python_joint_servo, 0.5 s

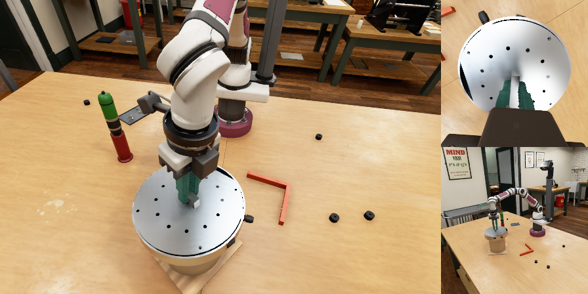R joints 2 41 63 -33 94 -83, 485 -39 211, -6 -9 -99, 81 -59 1, 12. Camera 715 33 552, -72 -6 -69, -13 99 5
arm.servo_j([0.036, 0.723, 1.107, -0.585, 1.636, -1.448])
arm.gripper.move(0.012)

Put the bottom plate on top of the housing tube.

arm.servo_j([0.035, 0.730, 1.106, -0.581, 1.629, -1.443])
arm.gripper.move(0.000)
